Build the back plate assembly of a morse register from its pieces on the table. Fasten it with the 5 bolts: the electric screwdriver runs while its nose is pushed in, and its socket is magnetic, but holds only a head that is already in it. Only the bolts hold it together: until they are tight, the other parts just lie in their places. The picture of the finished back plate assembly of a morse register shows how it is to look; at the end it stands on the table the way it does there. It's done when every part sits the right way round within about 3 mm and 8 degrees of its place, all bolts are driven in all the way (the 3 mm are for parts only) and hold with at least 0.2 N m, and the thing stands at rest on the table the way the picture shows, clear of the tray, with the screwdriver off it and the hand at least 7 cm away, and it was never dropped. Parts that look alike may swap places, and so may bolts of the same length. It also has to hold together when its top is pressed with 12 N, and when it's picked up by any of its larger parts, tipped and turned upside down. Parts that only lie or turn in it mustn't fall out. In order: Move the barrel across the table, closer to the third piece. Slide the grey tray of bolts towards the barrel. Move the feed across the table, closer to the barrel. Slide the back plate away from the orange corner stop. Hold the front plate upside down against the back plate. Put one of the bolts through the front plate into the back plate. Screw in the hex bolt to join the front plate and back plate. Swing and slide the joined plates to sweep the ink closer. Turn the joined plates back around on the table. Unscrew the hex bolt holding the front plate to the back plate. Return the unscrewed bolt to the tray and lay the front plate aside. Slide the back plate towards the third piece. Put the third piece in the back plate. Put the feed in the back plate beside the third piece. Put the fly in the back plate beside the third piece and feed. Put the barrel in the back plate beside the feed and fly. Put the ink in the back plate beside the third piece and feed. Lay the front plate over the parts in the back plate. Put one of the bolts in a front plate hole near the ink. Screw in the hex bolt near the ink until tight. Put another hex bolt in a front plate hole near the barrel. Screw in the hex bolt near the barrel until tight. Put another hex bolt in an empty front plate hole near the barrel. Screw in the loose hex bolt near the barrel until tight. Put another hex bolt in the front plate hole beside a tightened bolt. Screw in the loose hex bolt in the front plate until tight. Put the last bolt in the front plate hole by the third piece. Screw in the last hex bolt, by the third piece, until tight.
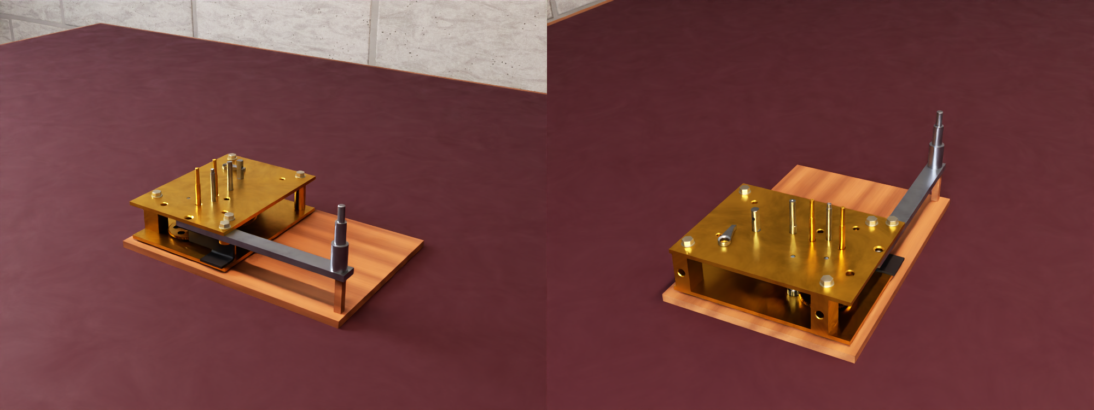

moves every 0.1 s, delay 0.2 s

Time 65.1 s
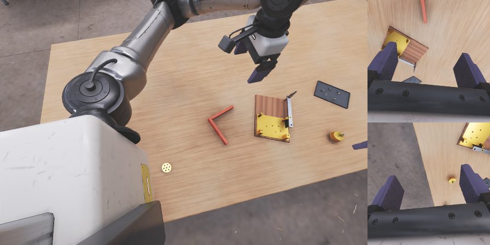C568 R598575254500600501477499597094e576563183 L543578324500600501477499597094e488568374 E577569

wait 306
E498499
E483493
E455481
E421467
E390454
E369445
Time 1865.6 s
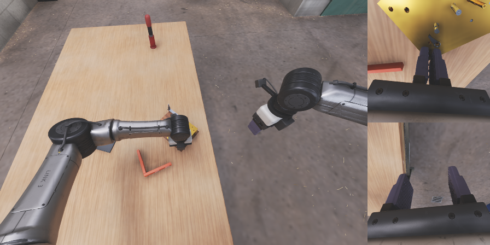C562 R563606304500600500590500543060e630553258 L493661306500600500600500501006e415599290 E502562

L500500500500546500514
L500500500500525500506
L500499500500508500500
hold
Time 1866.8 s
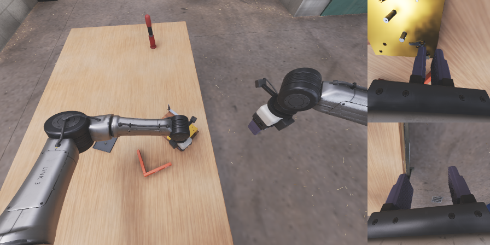C562 R563606304500600500590500543060e630553258 L493661307500600500568500427012e416594292 E502562

hold
hold
hold
hold
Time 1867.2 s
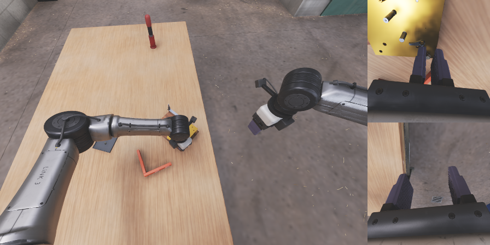C562 R563606304500600500590500543060e630553258 L493661307500600500568500427012e416594292 E502562

hold
hold
hold
hold
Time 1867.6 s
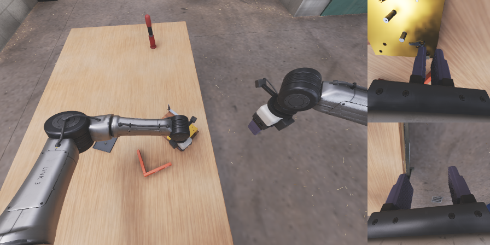C562 R563606304500600500590500543060e630553258 L493661307500600500568500427012e416594292 E502562

hold
hold
hold
hold
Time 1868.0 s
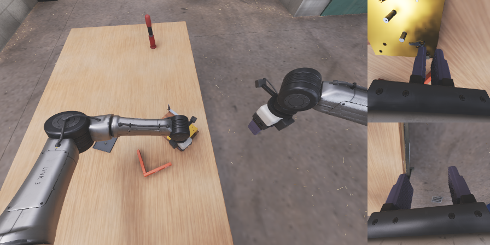C562 R563606304500600500590500543060e630553258 L493661307500600500568500427012e416594292 E502562

hold
hold
hold
hold
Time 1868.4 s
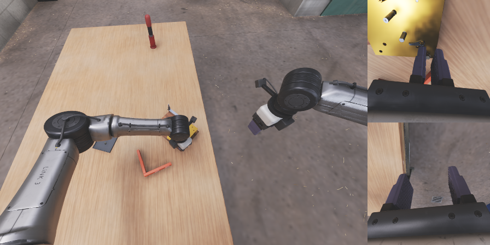C562 R563606304500600500590500543060e630553258 L493661307500600500568500427012e416594292 E502562

hold
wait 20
L500500500500493500503e500498500
L500500500500471500500
L500500500500452500500
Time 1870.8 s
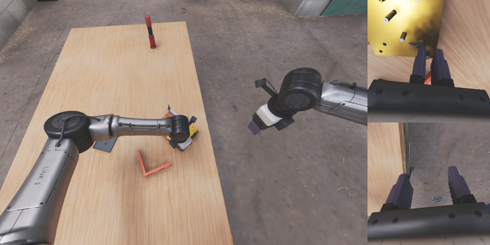C562 R563606304500600500590500543060e630553258 L493661307500600500568500427012e416594292 E502562

L500501500500444500500
L500500500500442500500
L500500500500442500500
L500500501500442500500
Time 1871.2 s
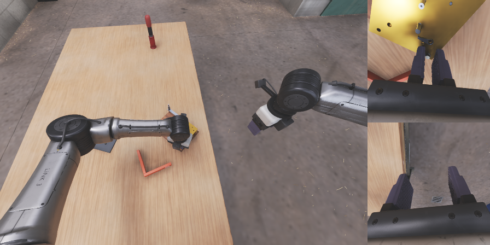C562 R563607304500600500590500543060e630554258 L493661306500600500598500478015e416598290 E502562

L500500500500442500500e499512495
L500500500500442500500
L500500500500443500500
L500500500500443500500
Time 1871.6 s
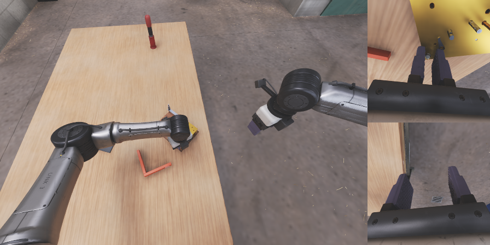C562 R563607304500600500590500543060e630553258 L493661306500600500580500560015e415603288 E502562

L500500500500442500500
L500500499500442500500
L500501500500442500500
L500501500500442500500
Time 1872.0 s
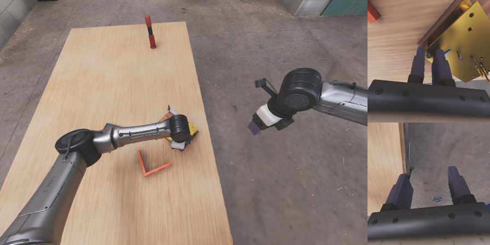C562 R563607304500600500590500543060e630553258 L493661306500600500508500600015e415610284 E502562

L500500500500442500500e504515491
L500500500500450500496
L500500501500471500500
L500501500500490500495
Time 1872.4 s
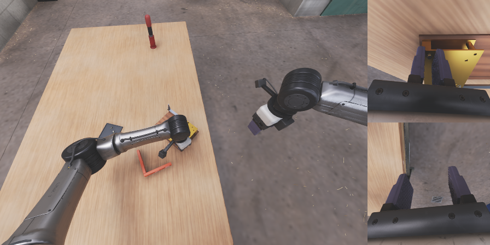C562 R563607304500600500590500543060e630553258 L494661306500600500429500571015e416618280 E502562

L500500500
L500500500500501500497
hold
L501500500500500500497
